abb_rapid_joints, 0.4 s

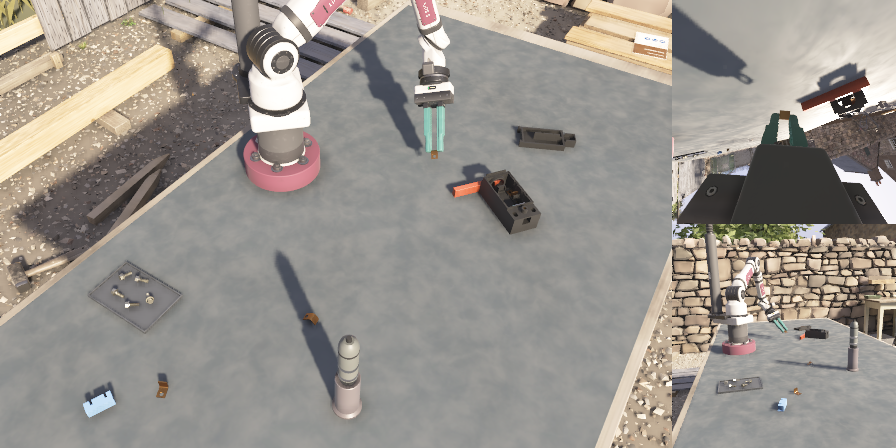R joints -19 52 105 -70 77 -21, 334 -57 54, -15 -77 -62, 86 -42 31, 14. Camera -66 -1007 880, 13 67 -73, 98 -18 0
MoveAbsJ [-19.1,52.0,104.9,-69.7,77.2,-20.6], vmax, fine, tool0;
g_MoveTo 14.0;

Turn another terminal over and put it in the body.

MoveAbsJ [-16.1,50.6,97.7,-74.7,76.7,17.1], vmax, fine, tool0;
g_MoveTo 0.3;
